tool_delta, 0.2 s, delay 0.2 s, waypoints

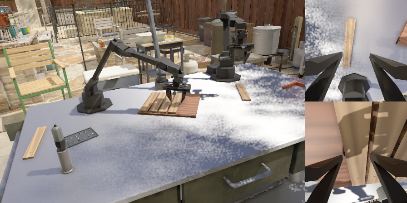R 93 543 1198, -1 96 27, -96 -8 27, 54. L 466 383 1308, -1 100 -8, -100 -1 7, 54. Camera 574, -3 41 91, 100 8 0

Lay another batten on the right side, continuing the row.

R500502496500500500499 L501501499500500500500
